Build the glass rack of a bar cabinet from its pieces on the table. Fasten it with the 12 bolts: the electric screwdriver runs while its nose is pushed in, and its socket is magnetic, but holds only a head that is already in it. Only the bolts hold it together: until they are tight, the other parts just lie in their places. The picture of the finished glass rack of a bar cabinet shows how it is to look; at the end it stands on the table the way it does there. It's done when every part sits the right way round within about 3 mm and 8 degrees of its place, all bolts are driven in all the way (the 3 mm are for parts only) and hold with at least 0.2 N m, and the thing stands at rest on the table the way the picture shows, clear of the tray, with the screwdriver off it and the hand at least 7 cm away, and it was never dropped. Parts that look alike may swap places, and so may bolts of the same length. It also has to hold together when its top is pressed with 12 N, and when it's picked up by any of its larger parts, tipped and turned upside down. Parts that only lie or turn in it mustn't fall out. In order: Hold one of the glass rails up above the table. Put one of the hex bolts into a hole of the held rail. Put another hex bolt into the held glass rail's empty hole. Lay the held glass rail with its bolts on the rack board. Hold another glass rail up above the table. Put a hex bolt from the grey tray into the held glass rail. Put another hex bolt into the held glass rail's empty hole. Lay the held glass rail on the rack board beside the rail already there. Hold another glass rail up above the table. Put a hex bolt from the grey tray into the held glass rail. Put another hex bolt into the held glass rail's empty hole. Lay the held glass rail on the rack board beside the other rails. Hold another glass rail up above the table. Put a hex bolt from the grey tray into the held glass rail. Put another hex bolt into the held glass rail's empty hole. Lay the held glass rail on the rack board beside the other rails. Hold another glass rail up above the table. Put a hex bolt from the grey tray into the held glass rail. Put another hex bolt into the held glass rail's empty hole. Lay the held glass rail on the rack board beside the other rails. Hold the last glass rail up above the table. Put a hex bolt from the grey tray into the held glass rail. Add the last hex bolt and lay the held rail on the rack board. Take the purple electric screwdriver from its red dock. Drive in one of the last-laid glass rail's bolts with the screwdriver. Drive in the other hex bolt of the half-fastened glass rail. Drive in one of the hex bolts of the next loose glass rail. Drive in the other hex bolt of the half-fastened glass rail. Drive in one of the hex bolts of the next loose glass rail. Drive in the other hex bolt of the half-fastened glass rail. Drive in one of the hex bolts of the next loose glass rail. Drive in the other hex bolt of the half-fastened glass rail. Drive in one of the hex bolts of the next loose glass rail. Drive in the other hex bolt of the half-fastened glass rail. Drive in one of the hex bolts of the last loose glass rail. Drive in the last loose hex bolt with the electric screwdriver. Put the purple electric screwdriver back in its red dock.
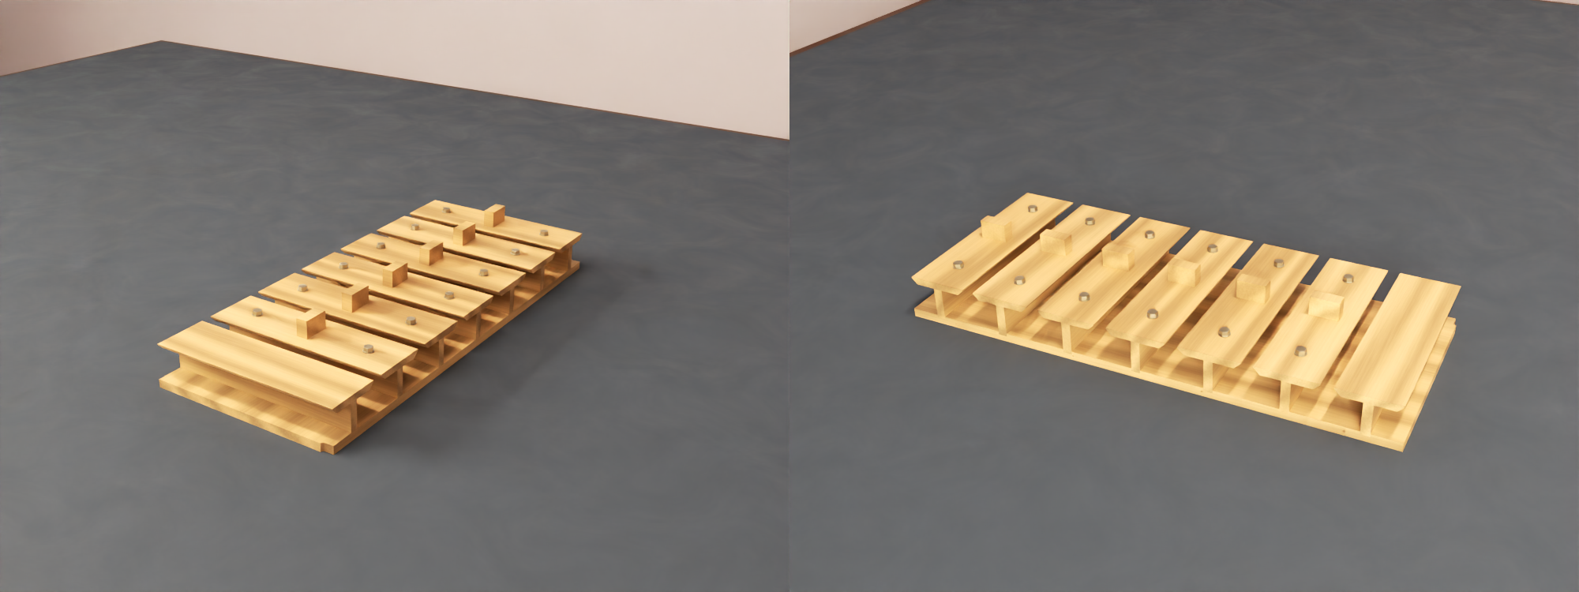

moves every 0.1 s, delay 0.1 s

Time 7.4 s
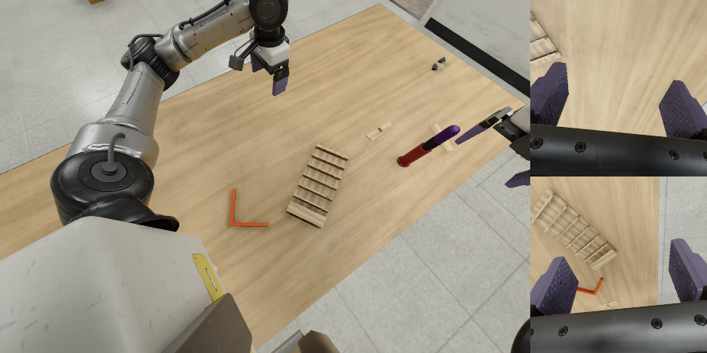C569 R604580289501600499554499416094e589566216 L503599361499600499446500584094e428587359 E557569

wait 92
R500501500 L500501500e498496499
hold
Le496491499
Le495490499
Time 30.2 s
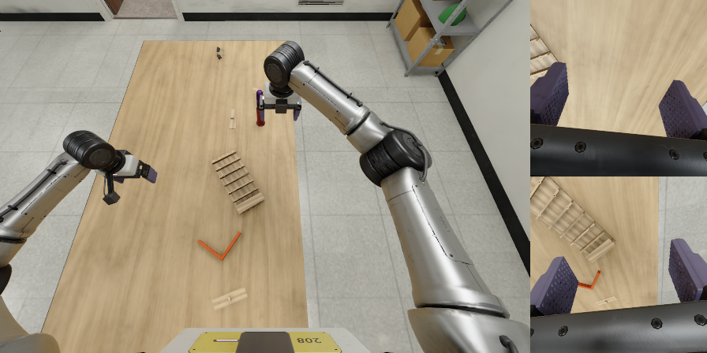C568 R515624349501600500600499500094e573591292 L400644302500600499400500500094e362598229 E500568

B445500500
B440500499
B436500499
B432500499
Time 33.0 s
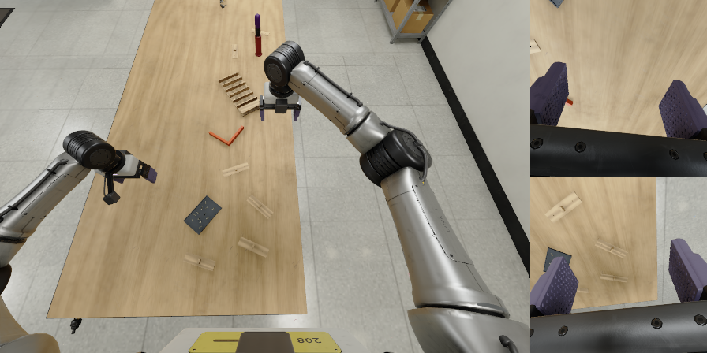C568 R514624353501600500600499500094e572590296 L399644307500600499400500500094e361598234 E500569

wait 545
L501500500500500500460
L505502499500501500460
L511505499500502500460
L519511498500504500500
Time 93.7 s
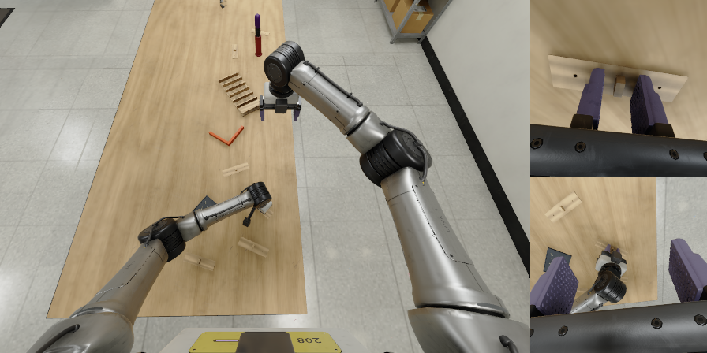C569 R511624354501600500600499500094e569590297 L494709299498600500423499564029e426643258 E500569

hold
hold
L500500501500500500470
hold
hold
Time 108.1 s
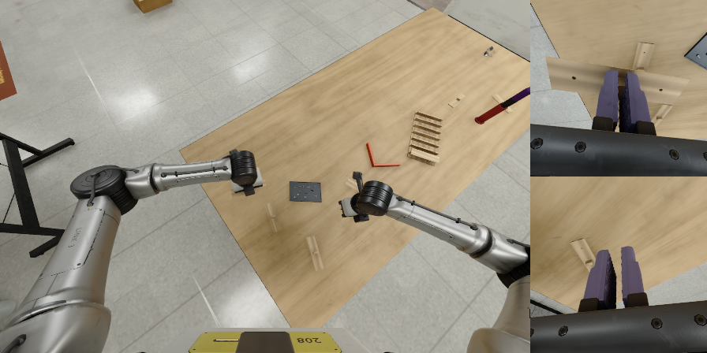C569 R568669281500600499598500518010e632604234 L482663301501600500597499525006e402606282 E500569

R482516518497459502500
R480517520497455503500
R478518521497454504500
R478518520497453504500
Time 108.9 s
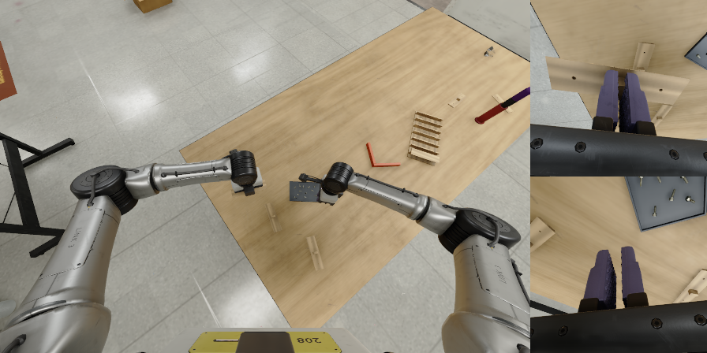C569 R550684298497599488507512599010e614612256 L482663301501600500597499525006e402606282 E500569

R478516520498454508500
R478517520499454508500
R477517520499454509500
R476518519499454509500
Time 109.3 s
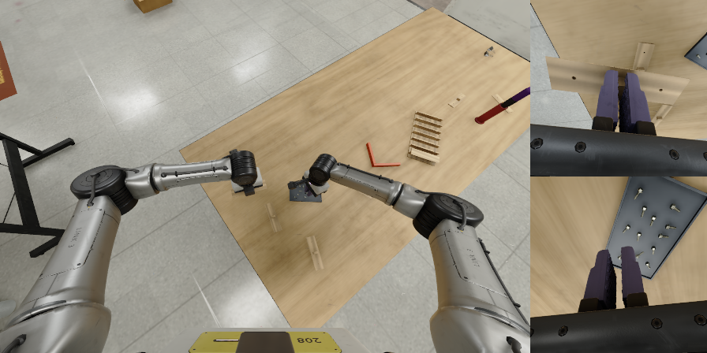C569 R541691307495598483442511581010e601615266 L482663301501600500597499525006e402606282 E500569

R476518519499456510500
R479518516499461509500
R485517513500470508500
R491515509500479506500
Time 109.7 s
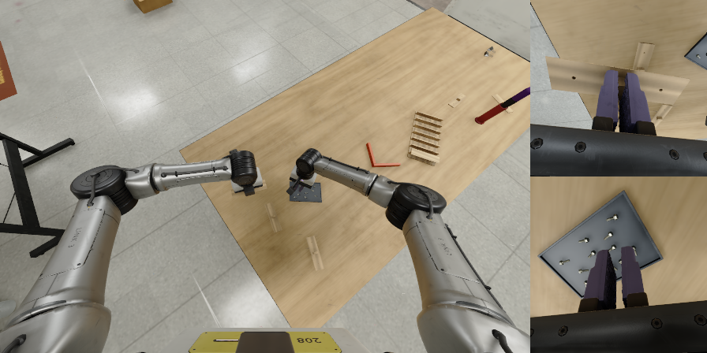C569 R535702315493597478406502535010e591621275 L485666302500600500596499527006e406609281 E500569

R496512505500488503500
R498508503
R499504501501499500500
hold
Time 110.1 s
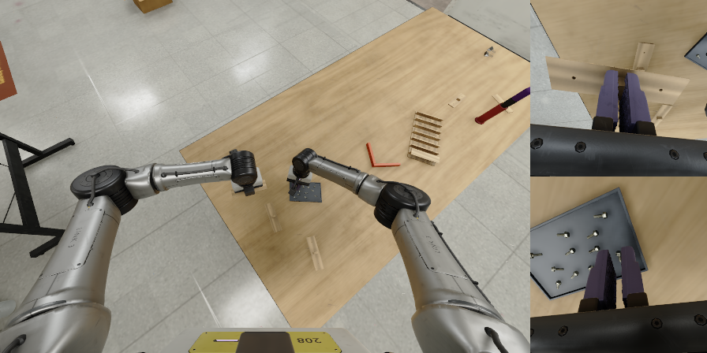C569 R534705317493597477403499525010e587622276 L485666302501600500596499527006e406609281 E500569

R501500500500500500500
hold
hold
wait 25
R500504497
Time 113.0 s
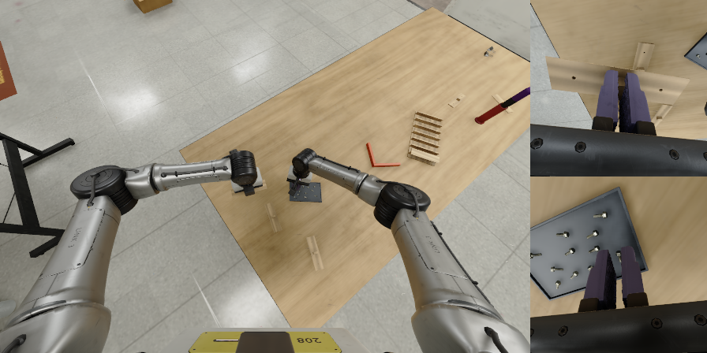C569 R531702315493597477404499527010e583619273 L482663301501600500597499525006e402606282 E500569

R499508493501499500500
R499511491
R499511491501499500500
R499510494501499500500
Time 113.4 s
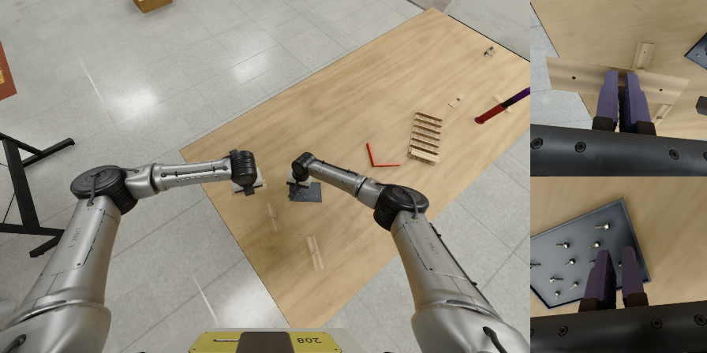C569 R530706312493597478403499526010e583621271 L482663301501600500597499525006e402606282 E500569

R500507497
R500504500
R500503501
hold
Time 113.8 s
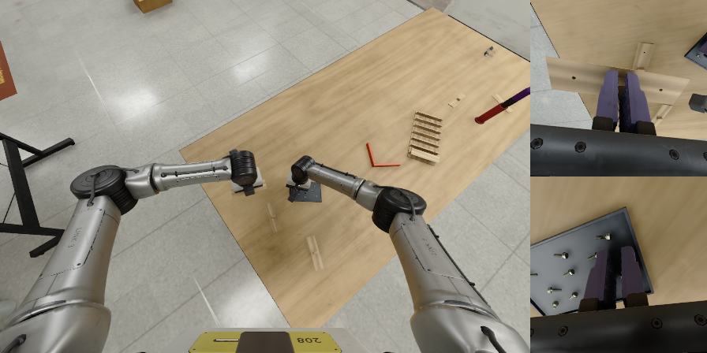C569 R530709311493597479403499525010e582622270 L482663301501600500597499525006e402606282 E500569

R500502500500500500497
hold
hold
hold
hold
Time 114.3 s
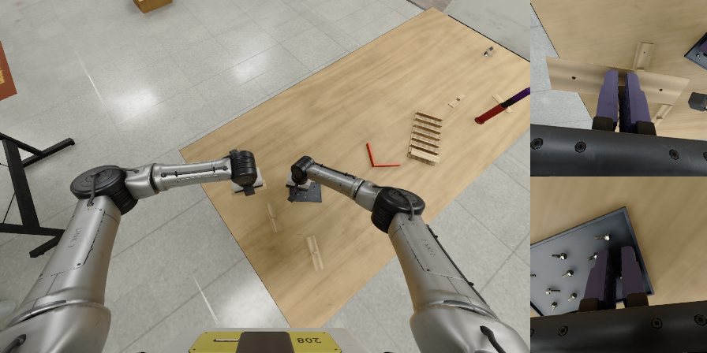C569 R531709311494597479403499525007e582623270 L482663301501600500597499525006e402606282 E500569

hold
R499501500500500501497
hold
R500501499500500500500
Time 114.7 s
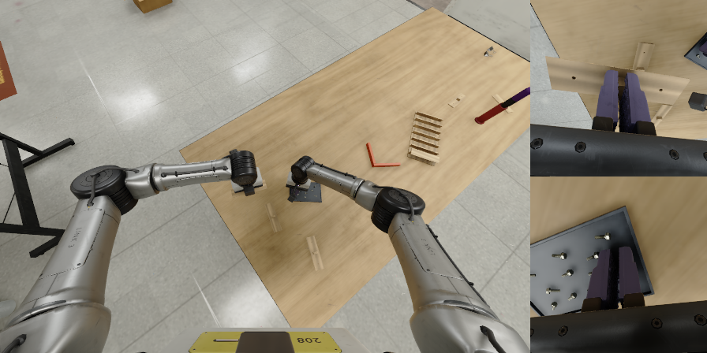C569 R530709311493597479403498525006e582623270 L482663301501600500597499525006e402606282 E500569

R500501499500500500507
hold
hold
hold
hold
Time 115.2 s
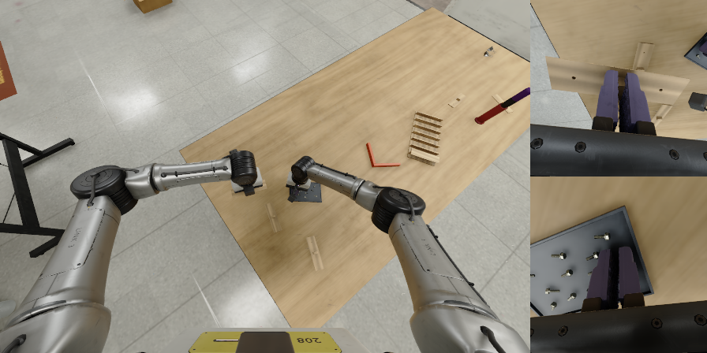C569 R534712313493597479403498523006e587626273 L485666302501600500596499527006e406609281 E500569

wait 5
R500498499
R500493499
R500492500
R501495501
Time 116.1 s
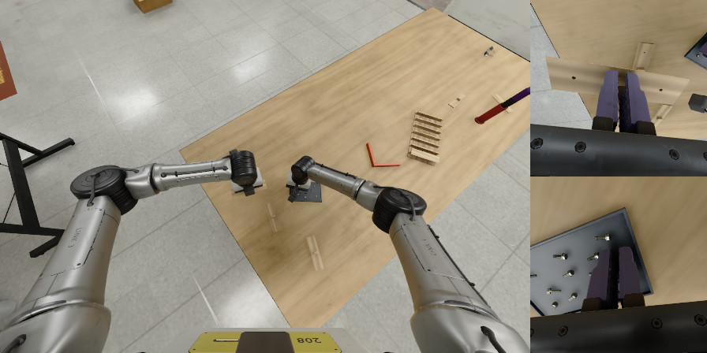C569 R530707311493597479403498525006e584622270 L482663301501600500597499525006e402606282 E500569

hold
hold
hold
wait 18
R499497499501502499500
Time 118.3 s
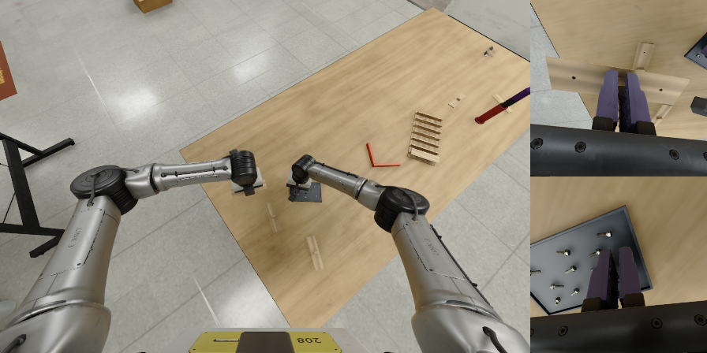C569 R530707311493597479403498525006e584622270 L482663301501600500597499525006e402606282 E500569

R497494499504505498500
R496490498508512497500
R494487497512518496500
R491484496517525495500e516502490
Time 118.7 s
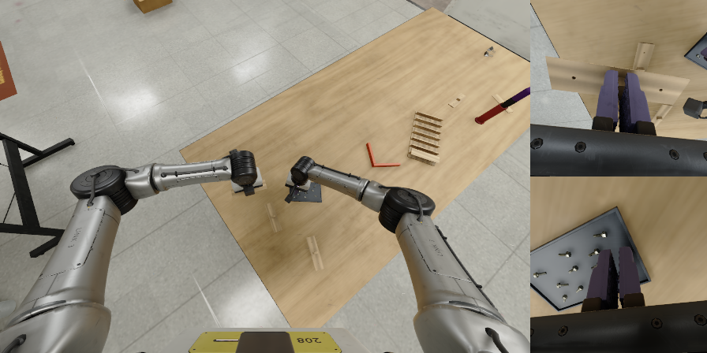C569 R532706312495599490408499538006e593624272 L485666302501600500596499527006e406609281 E500569

R487481495521531496500
R484480493524535500500
R483479492526536504500
R482478492527536509500
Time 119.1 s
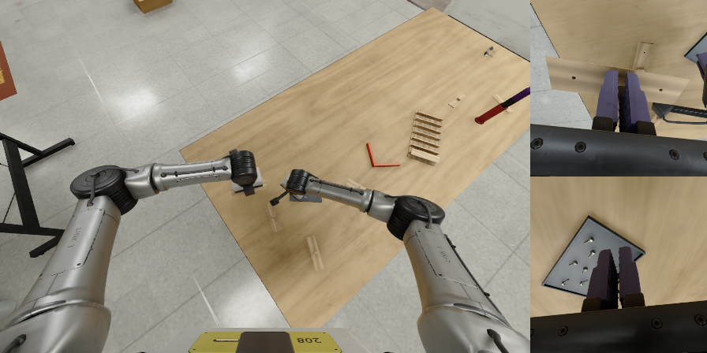C569 R526697310499597525436480574006e597628266 L485666302501600500596499527006e406609281 E500569

R482476492527536514500
R483476492526534519500
R483476492525532523500
R482476491524529528500
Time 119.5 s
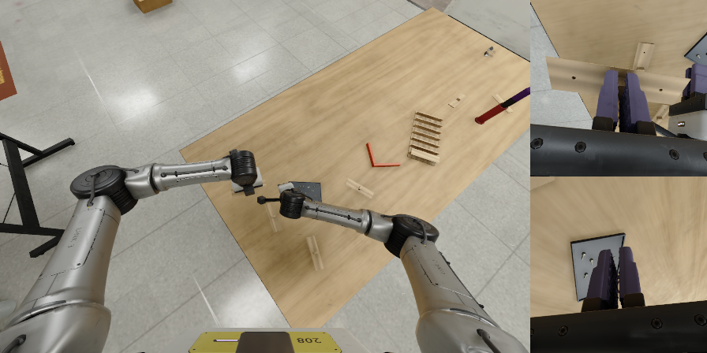C569 R519686307497580560487440579006e597638254 L485666302501600500596499527006e406609281 E500569

R480475489523526532500
R480476489521523535500
R480477490520520538500
R481478492518516540500e491519461
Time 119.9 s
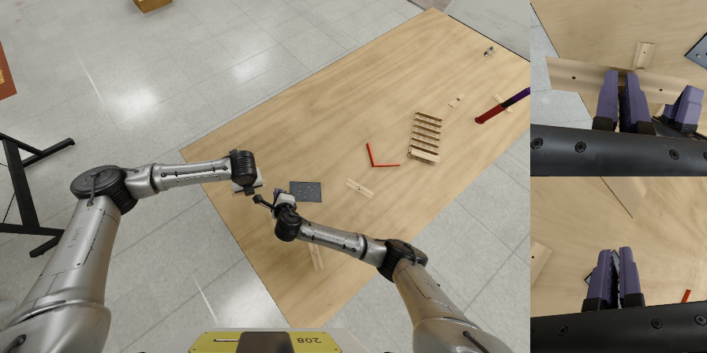C569 R507673301490554584546428552006e589646234 L482663301501600500597499525006e402606282 E500569

R482478491517512542500
R483477491516508544500e492513465
R483477490514505544500
R483478493512502542500
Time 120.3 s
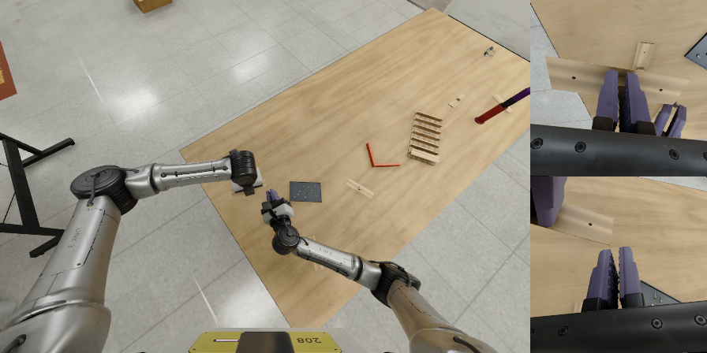C569 R500662297478522595588462529006e585651219 L482663301501600500597499525006e402606282 E500569

R484481497510499538500e487507481
R486485504507498529500
R488489511505498520500
R490494516503498511500
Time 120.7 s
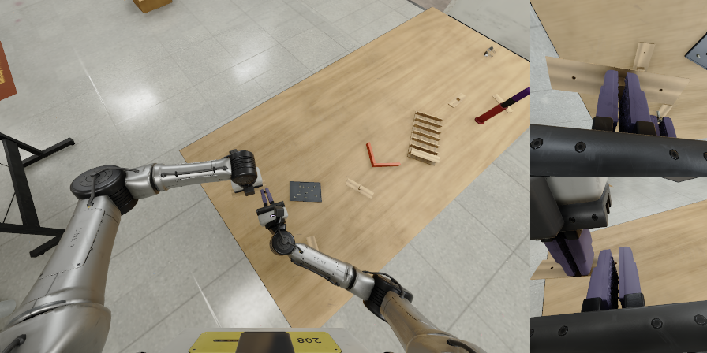C569 R495655299472499596596500528006e579654215 L482663301501600500597499525006e402606282 E500569

R492498517501499505500
R494499514
R497500509
R499501504
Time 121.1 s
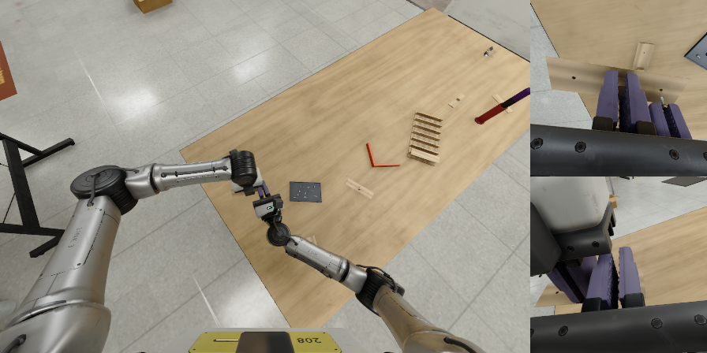C569 R496658306470497595595504531006e581657222 L485666302501600500596499527006e406609281 E500569

hold
hold
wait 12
R499502500499500499500
R499503500
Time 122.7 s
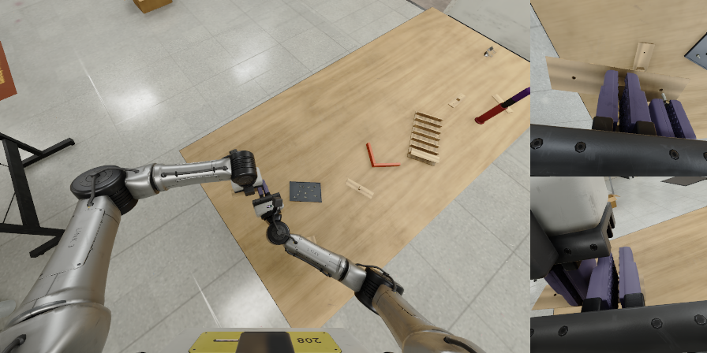C569 R492655305471497596596503529006e576654219 L482663301501600500597499525006e402606282 E500569

R499503500499500499500
R500502500499500499500
hold
hold
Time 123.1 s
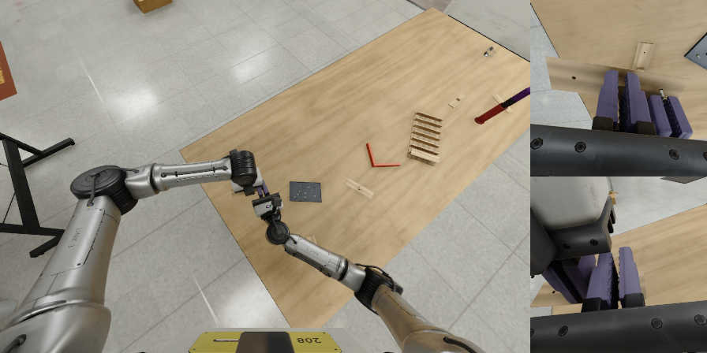C569 R492656305471499596596502529006e575654219 L482663301501600500597499525006e402606282 E500569

hold
Re493504488
hold
hold
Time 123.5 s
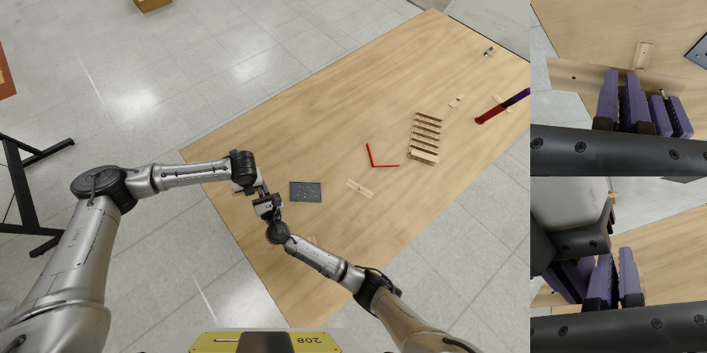C569 R495659306470499595595502530006e579658219 L485666302501600500596499527006e406609281 E500569

hold
hold
hold
hold
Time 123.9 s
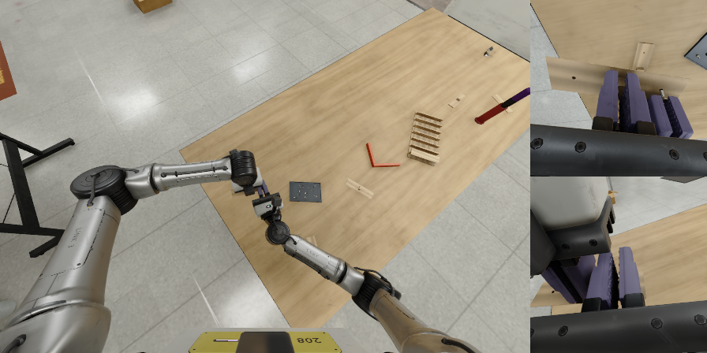C569 R495659306470499595595502530006e579658219 L485666302501600500596499527006e406609281 E500569

hold
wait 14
R500501500
R500502500
R499503500
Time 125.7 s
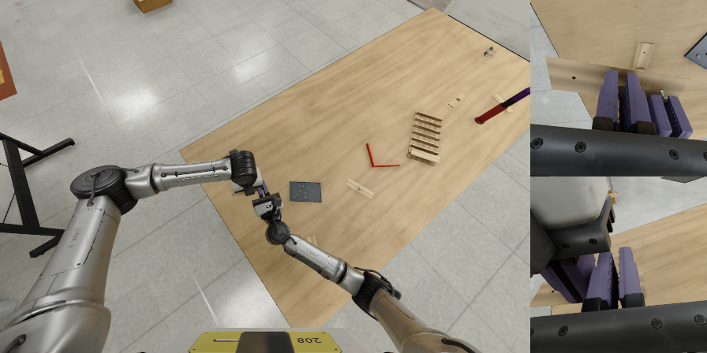C569 R492657305471499596596502529006e574655216 L482663301501600500597499525006e402606282 E500569

hold
hold
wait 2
R500500500e492503487
hold
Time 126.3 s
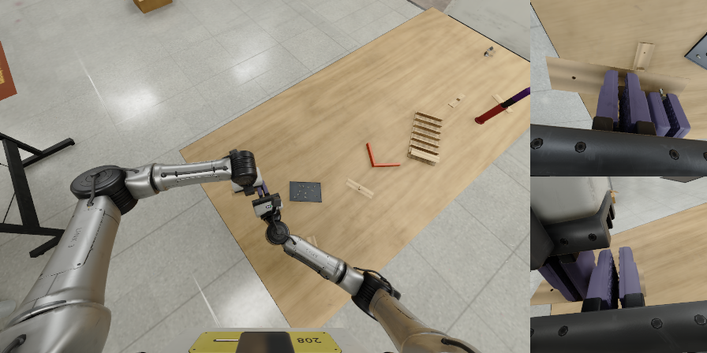C569 R492657305471499596596502529006e572656214 L482663301501600500597499525006e402606282 E500569

hold
hold
hold
hold
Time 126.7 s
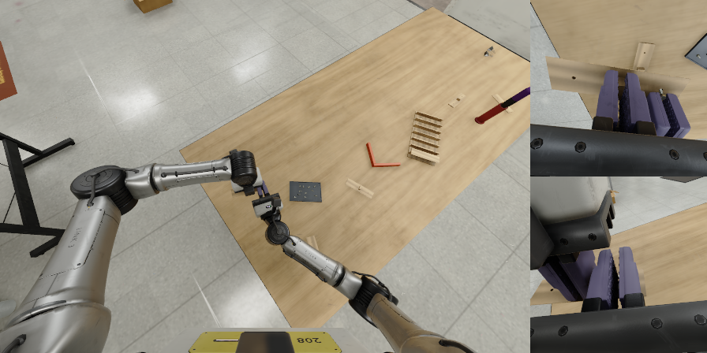C569 R492657305471499596596502529006e571656213 L482663301501600500597499525006e402606282 E500569

hold
hold
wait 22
R500501500
R500503499
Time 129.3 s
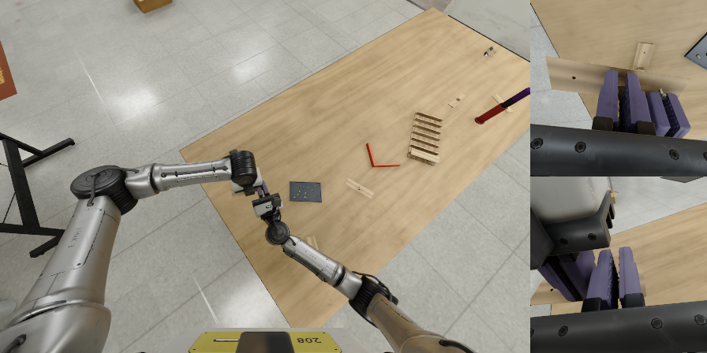C569 R492657305471499596596502529006e571656213 L482663301501600500597499525006e402606282 E500569

R499503499500500500514
R499502500500500500505
hold
R500500500
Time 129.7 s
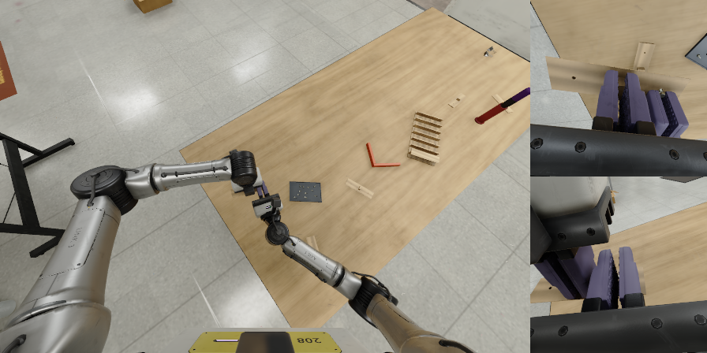C569 R492658305472499596596502528006e571656213 L481663301500600500597500525006e402606282 E500569

hold
hold
hold
hold
hold
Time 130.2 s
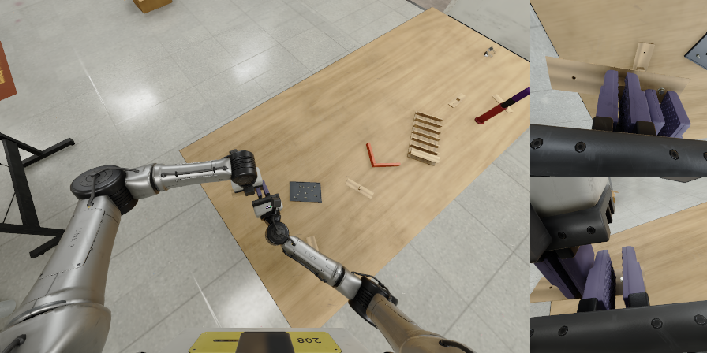C569 R492658305471499596596502529011e571656213 L482663301501600500597499525006e402606282 E500569

hold
R501500498
R502499495
R504499490 L500500500500497500500
R506500484 L500500500500492500500
R510504482497499497500 L500500500500483500500
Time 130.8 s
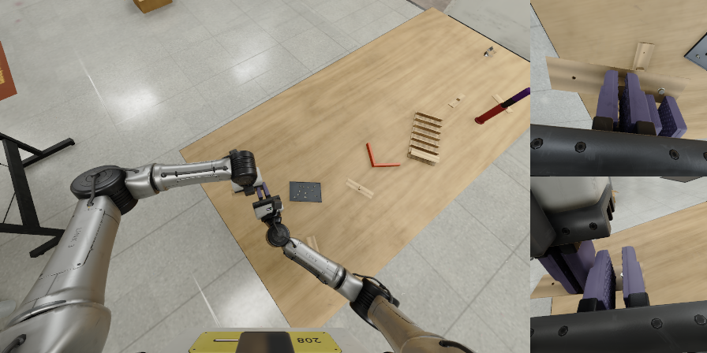C569 R496661303470499595595502530011e578659212 L485666302501600500596499529006e406609281 E500569

R515509483494498492500 L500500500500474500500
R520515491490496485503e530492504 L500500500500468500500
R524522500485493478500 L500500500500467500500
R527528508482489473500 L500499501500471500500
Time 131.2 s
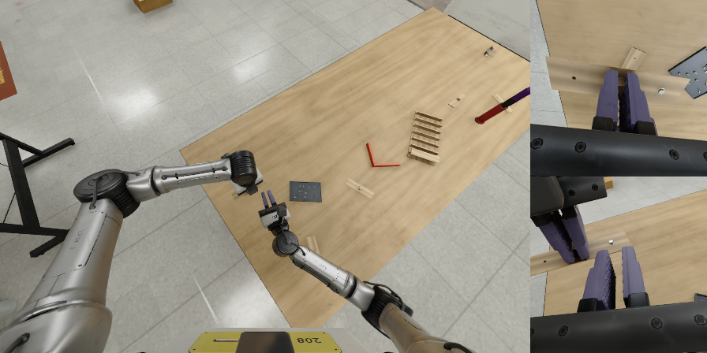C569 R499663296468515594594491533011e585653210 L482663301500600500578500562006e402610280 E500569

R529532511479485471500e547468556 L501499501500479500500
R531534512478480471503 L500500500500487500500
R534535513477476471503
R535534512477473474497
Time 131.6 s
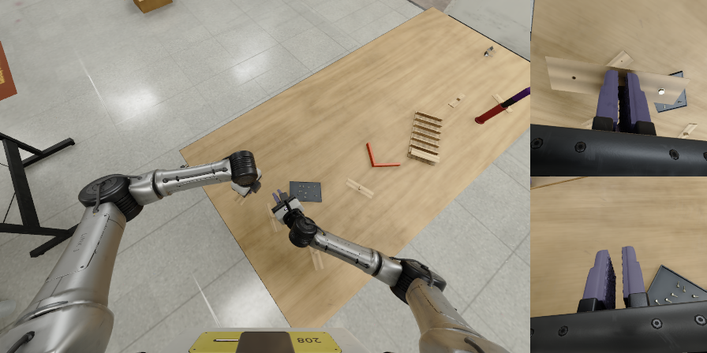C569 R510674299463550578578471555013e600642228 L482663301500600500559500580006e403612279 E500569

R533531511478472479500 L500500500
R530527510480472483500
R527524510482474487500
R524522509483476491500
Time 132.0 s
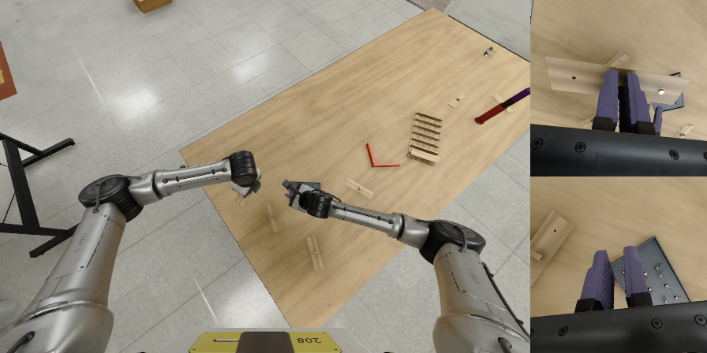C569 R525689304460584537534476591010e611616256 L482663301500600500559500581006e403612279 E500569

R521521508485478494500
R518520507487480496500
R513518505490484498500
R509516503493489499500
